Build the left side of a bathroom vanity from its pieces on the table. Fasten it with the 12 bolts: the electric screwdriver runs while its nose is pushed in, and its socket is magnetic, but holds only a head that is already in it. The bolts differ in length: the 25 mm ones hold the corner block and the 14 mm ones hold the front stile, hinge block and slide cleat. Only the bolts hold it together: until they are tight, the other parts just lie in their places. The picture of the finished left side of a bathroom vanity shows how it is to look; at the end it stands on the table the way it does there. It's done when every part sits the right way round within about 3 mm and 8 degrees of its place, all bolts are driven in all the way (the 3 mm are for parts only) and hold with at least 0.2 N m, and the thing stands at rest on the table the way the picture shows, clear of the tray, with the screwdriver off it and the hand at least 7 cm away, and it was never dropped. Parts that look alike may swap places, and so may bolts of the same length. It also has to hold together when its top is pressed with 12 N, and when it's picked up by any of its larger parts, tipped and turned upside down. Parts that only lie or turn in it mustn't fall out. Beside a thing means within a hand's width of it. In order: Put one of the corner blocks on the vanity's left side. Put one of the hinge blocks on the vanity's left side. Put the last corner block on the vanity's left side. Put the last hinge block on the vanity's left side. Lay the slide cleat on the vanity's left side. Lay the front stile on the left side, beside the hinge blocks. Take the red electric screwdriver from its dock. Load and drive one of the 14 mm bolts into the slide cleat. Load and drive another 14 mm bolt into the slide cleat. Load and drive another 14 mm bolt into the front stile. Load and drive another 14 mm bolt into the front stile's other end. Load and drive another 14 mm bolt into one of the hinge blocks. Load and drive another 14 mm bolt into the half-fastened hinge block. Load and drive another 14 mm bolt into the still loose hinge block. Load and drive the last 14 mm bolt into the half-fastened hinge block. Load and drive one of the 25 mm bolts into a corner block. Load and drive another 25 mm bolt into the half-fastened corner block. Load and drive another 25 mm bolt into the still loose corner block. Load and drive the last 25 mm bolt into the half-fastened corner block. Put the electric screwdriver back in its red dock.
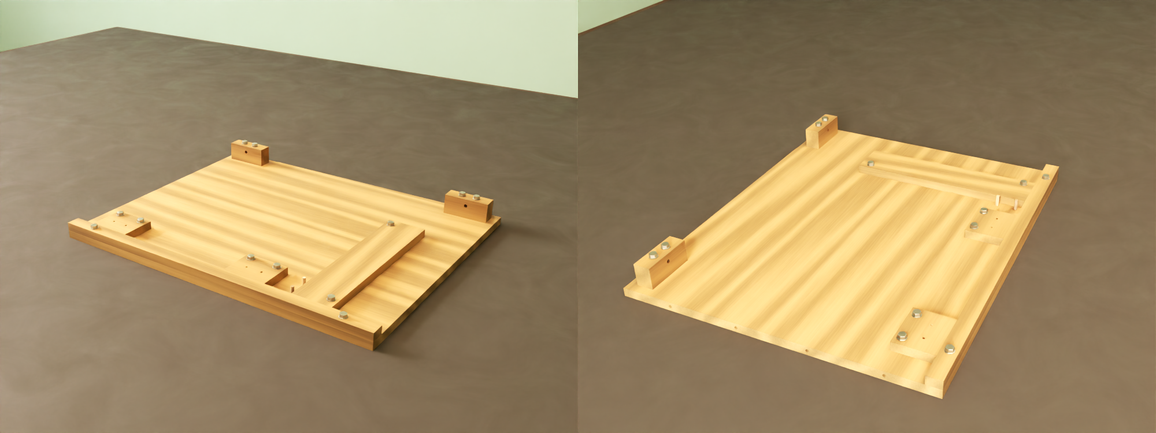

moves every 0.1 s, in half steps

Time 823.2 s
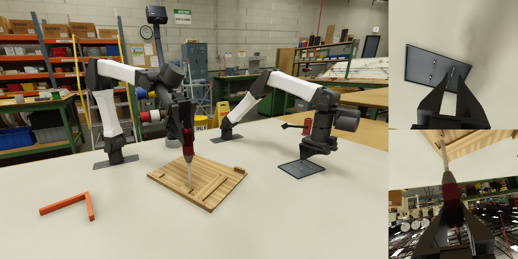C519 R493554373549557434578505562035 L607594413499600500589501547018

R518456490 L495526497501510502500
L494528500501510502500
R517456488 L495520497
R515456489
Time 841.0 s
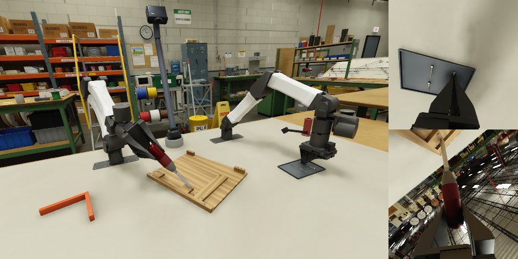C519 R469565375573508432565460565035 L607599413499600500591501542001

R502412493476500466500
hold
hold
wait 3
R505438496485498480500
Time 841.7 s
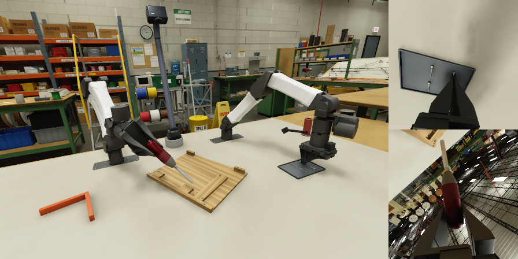C519 R469562375573500431562458566035 L607599413499600500591501542001

hold
hold
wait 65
R507434496 L499506503
R510426499482498483500 L497492499500500500500
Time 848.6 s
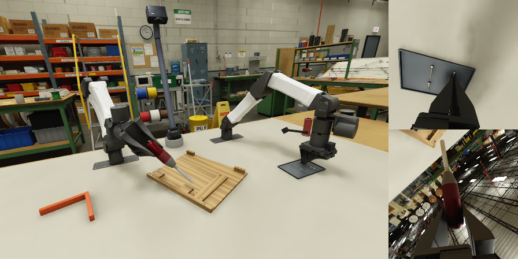C519 R469562375573499432561457566035 L607598413499600500591501541001

R515414501478496484500 L494480496498498501500
R527396512474490485500 L482468491497496503500
R539382523468482487500 L461462485494492508500
R551372540461472490500 L436464479494486515500
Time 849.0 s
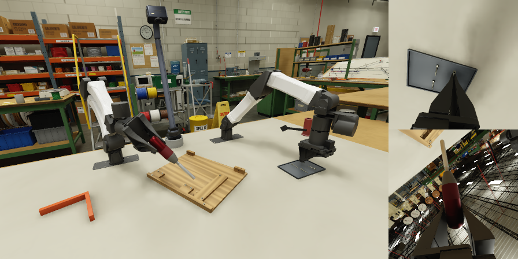C519 R472557378577499437559463572035 L603595412495600499590504544001

R561370556454464490500 L415472478495480523500
R561370570451458491500 L396480480497474528500
R556370580450456489500 L385486484499472534500
R550368587449456487500 L382484487501470535500
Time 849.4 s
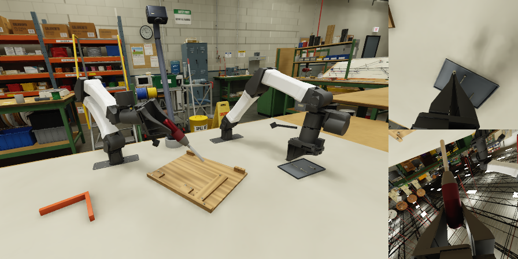C519 R482546390592495460538483591035 L585591408479598495580520557001

R544368589448458484500 L380478489506470536500
R537374585449462481500 L379472492508468537500
R527382575453466478500 L380468494511468539500
R522396558461474477500 L381462498515468539500
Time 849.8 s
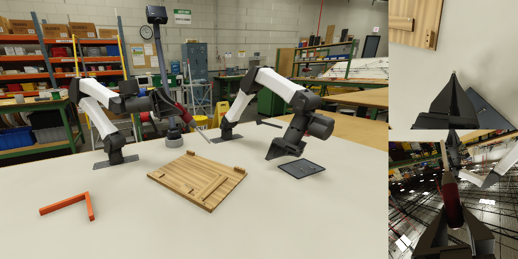C519 R490536406599491488513505599035 L563587406457590493560535573001

R516408541469480477500 L382458499518468540500
R511424521 L385454503522468541500
R507436508 L389450508527470542500
R503438503 L393446508531470542500
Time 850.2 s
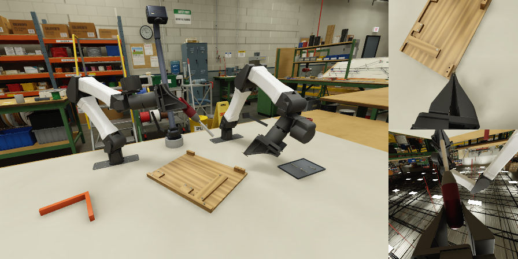C519 R492534411599490498503513599035 L541579406436576493533536587001

L396446511535472541500
L406446516536474539500
L422450518532478534500
L439458514528482527500
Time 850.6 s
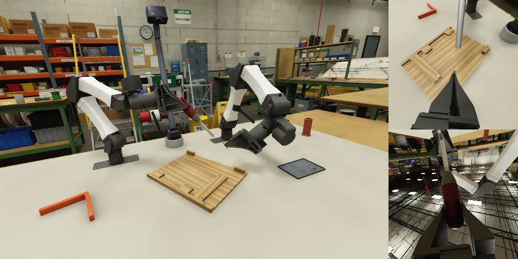C519 R493534411599490498503513599035 L523570408419559496510520597001

L457468510519488519500
L475478506510494511500
L487486504
hold
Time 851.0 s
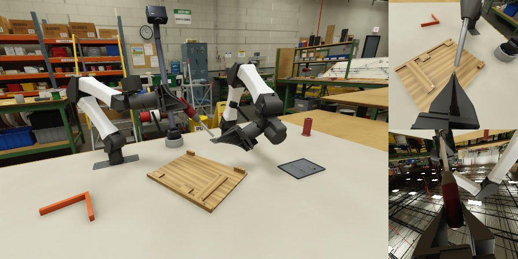C519 R493534411599490498503513599035 L518566410415552496503512599001

hold
L496496501
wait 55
L494494502
L492492501
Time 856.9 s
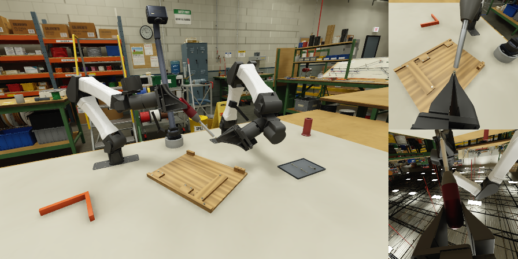C519 R493534411599490498503513599035 L517566410415552497503512599001

L492492501
L494492502
L494492502
R500436500 L494490500
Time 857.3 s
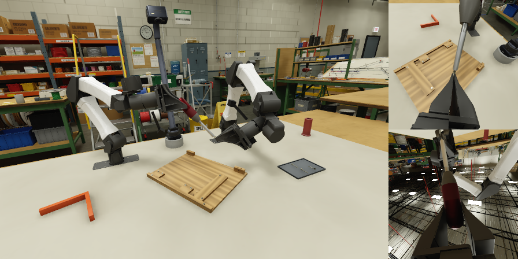C519 R493534411599490498503513599035 L516565410415552497503512599001

R500444500489500480500 L494488500
R499450498490500482500 L494486500499498504500
R500450500 L492486501
L490486501500500506500
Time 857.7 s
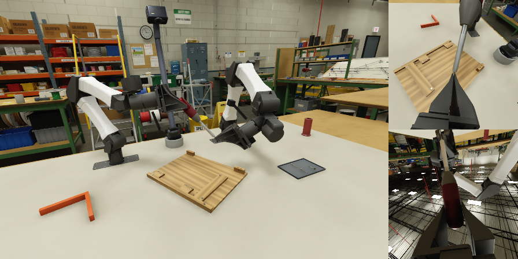C519 R493534411599489498503513599035 L516564410415552497503511599001

R500446500489500480500 L490490501501500508500
R500444500 L488492502
L488490502501500504500
R501448502 L488486502499500498500
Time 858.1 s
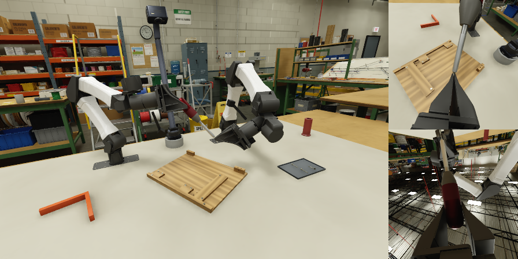C519 R493534411599490498503513599035 L515565410415553497503511599001

R501448502494502481500 L486482503497498497500
R499450503498504482500 L487478504495496497500
R499450504502506480500 L487478504492492503500
R500452506504508482500 L489478504488488508500
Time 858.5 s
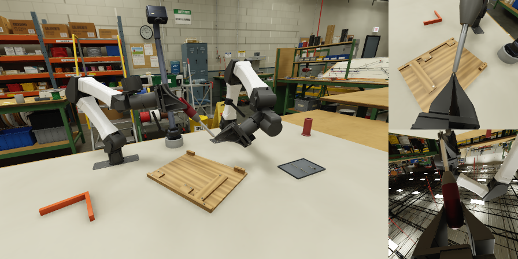C519 R493534411599489494507510599035 L516564410418557491499515599001

R503452508508512480500 L489480504485486511500
R503452508511514482500 L486480503483484512500
R503450508512514479500 L486480503483486512500
R501446510514512478500 L487478504483486512500
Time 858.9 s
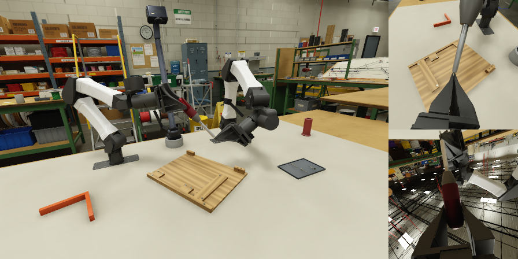C519 R493534411598490482519500598035 L515564410419554476488525596001

R504442511514510478500 L487478506481486513500
R504440513516510478500 L487480506480486511500
R505440515515510476500 L487480504480488511500
R507440515515510476500 L485480505480490509500
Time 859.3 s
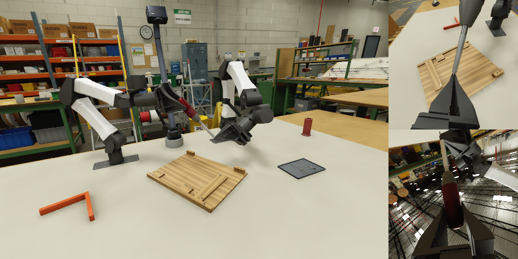C519 R493534411595491469530490595035 L515565410423551462477534591001

R508442516515508476500 L485482505480490509500
R508444516516506478500 L485482507481492506500
R509452514514504478500 L485478507486494503500
R508460510509502484500 L485474507491496499500
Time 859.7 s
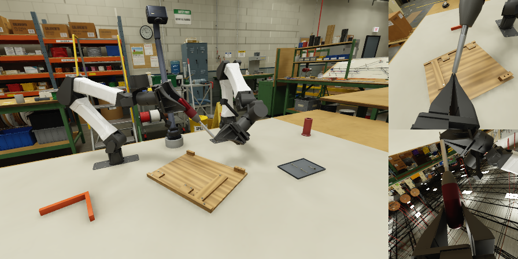C519 R493534411592494461538483591035 L515565410427548452469540586001

R507468508506500487500 L486468503492498496500
R504472505503500489500 L485466501494500494500
R503460503501500483500 L491476499496500495500
R500440500501500477500 L499488498497500497500
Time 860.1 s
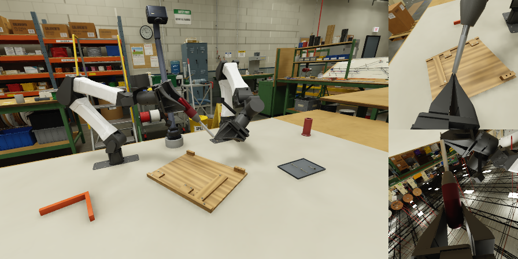C519 R492534410590494458541482590035 L515565410434555449468541585001

R498424501499500471500 L503500497499498496500
R498412501497500467500 L508506497502496493500
R497410499497500465500 L508508497
hold
L504508499503496495500
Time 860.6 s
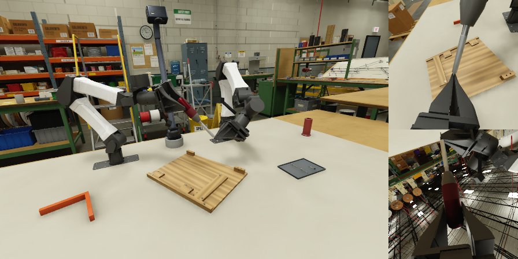C519 R492534410590494458541482590035 L516565410434555449468541585001

hold
hold
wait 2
R498410501497500467500 L506508498503496497514
R497420499496500470500 L501504497501498497510
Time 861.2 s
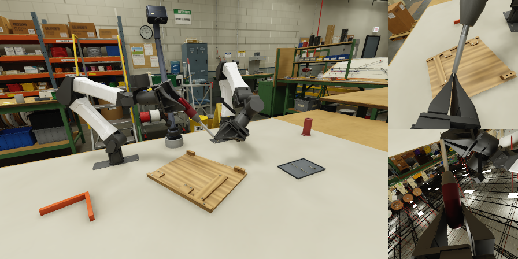C519 R492534410590494458541482590035 L516565410435556448467541585014

R497428497497500473500 L497500499500500500500
R497430499 L501500497500500500500
hold
hold
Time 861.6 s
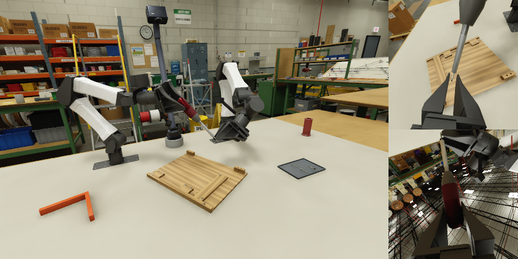C519 R492534410590494457541482589035 L516565410435555449468541585015

R498428501 L499498498500500500506
hold
hold
hold
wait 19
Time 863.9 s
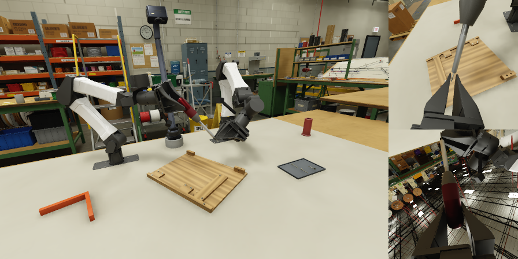C519 R492534410590494457541482589035 L515565410435556449468541585011

hold
hold
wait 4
L502498499
R497428499 L509494501
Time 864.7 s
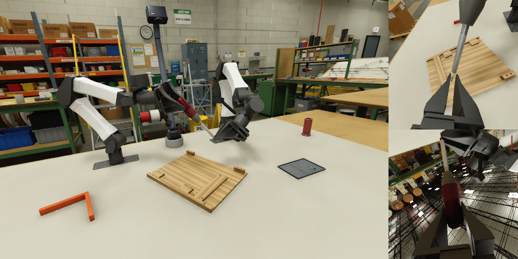C519 R492534410590494457541482589035 L516565410435556448468541585011

R497426497496500474500 L518492503497500497500
R499420496498500475500 L534494499497502491500
R506412498499502479500 L548502492494506481513
R522402497501502483500 L561510480492510469500
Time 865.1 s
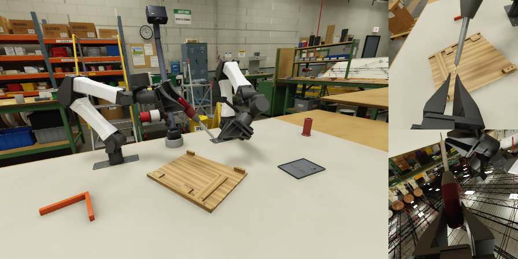C519 R492533409590496457542482589035 L521565410437559448472545585023

R543396490503504489500 L571522472490514457500
R570400483506506498500 L579534465489522449500
R593408475508508506500 L585544465492526446500
R605424473508508510500 L589548470496530444500
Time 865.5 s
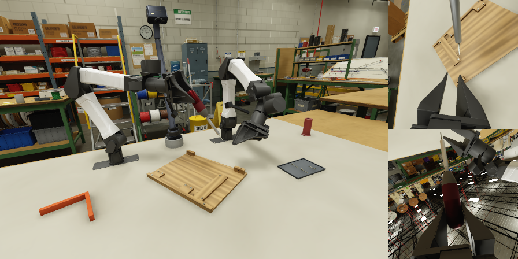C519 R503527406588510453548485587035 L535570404452572451498555583024

R612442475508508512500 L592548478499534446500
R611460471507510515500 L596546485502538449500
R609474466508512516500 L601546492507540451500
R601492466506512519500 L601546500510542454500
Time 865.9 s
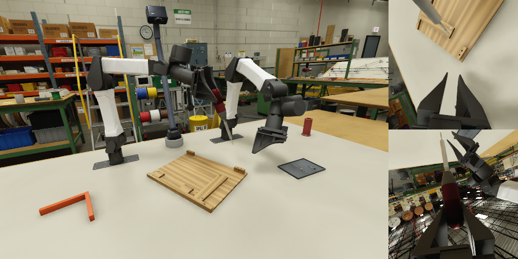C519 R520528403582531451554491584035 L551578400467585459532551580024

R594506471504510518500 L604544508513546456500
R580518473503510516500 L608542514516550459500
R566520476502510512500 L609540518519550462500
R548512480501510504500 L607538523521552468500
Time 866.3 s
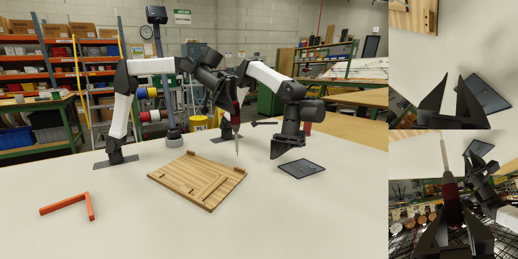C519 R536541399568553449559502581035 L573587402484596477571527565024

R535496480498508494500 L602534527523552473500
R522474484 L594528530524550477500
R517456488496504480500 L584522529521544482500
L562516521517532488500
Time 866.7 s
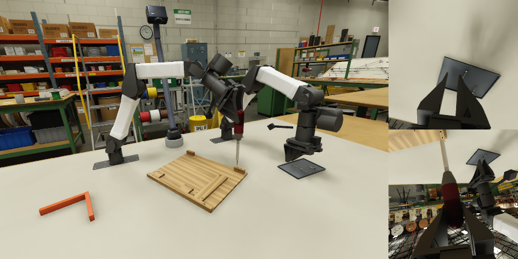C519 R538547398563558448560505580035 L589592407495600493589508544024

R514450491 L542510513513522494500
L523506507
R511450488496504480500
hold
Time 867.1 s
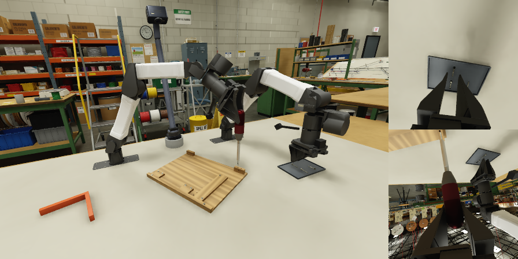C519 R538547397564557448560504580035 L596593409498600500595502532024

hold
hold
R512442492
hold
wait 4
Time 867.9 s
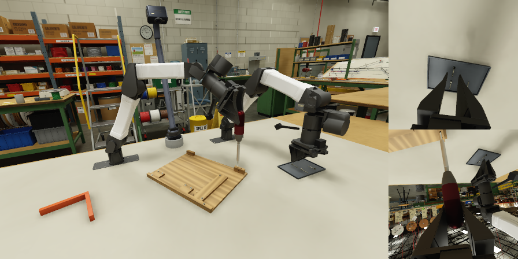C519 R538548397564557448560505580035 L596593409498600500595502532024

hold
hold
hold
hold
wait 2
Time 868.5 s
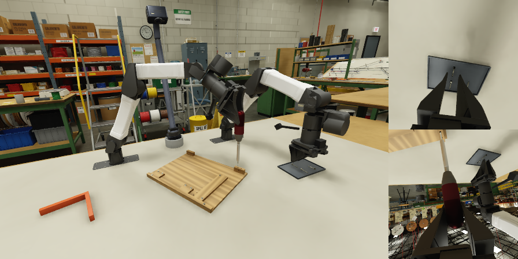C519 R538548397564557448560505580035 L596593409498600500595502532024

hold
hold
hold
hold
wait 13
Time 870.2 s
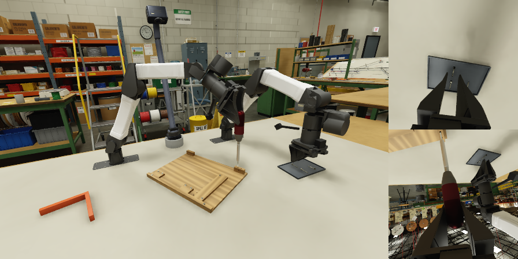C519 R538548397564557448560505580035 L596593409498600500595502532024

hold
hold
hold
hold
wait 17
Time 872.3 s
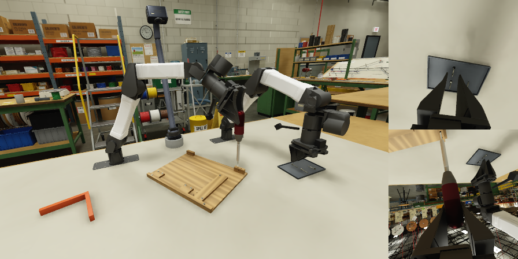C519 R538548397564557448560505580035 L596593409498600500595502532024

hold
hold
hold
hold
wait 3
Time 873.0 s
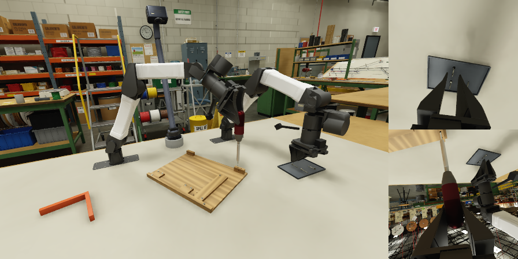C519 R538548397564557448560505580035 L596593409498600500595502532024

hold
hold
hold
hold
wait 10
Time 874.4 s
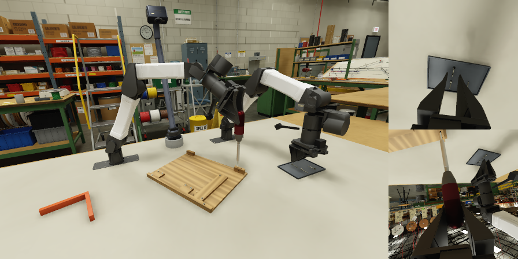C519 R538548397564557448560505580035 L596593409498600500595502532024

hold
hold
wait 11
L503504503502500499486
R512444492 L501514502502498499500
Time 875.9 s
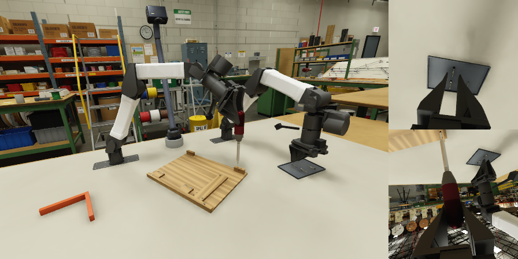C519 R538548397564557448560505580035 L596593409498600500595501532024

R511446490 L501526502502494499500
R511448490 L501530504
R512450492 L498524501502496499500
L503516501
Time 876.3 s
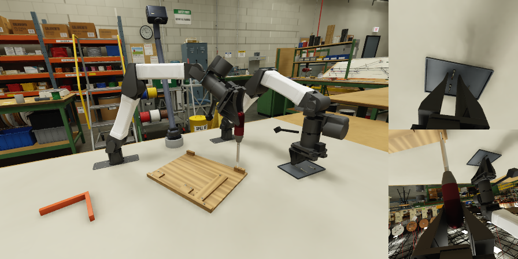C519 R538548397564557448560505580035 L596597409499600500594501535012

R510446492
R509446491
R511446488
R514446491 L501506504
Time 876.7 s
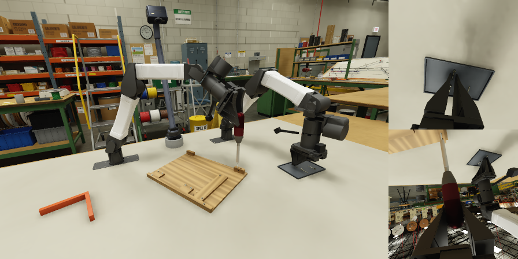C519 R538549397564557448561505579035 L596597409499600500594501535010

R514446491
R514448491
hold
hold
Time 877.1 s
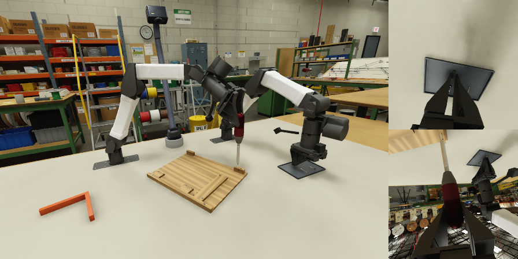C519 R538549397564557448561505579035 L596597409499600500594501535010

R514446491
hold
hold
hold
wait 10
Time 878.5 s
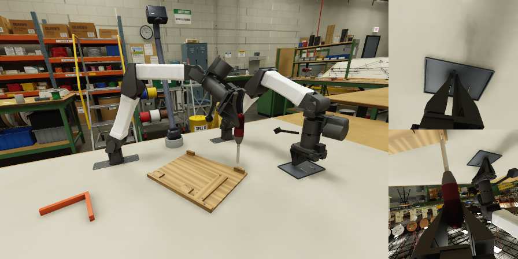C519 R538550397564557448561505579035 L596597409499600500594501535010

hold
hold
hold
hold
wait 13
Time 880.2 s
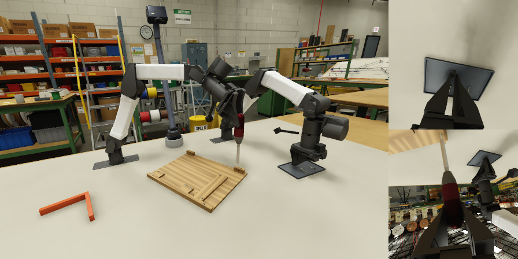C519 R538550397564557448561505579035 L596597409499600500594501535010

hold
hold
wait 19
R515446493 L501506502
R515450493 L501510502
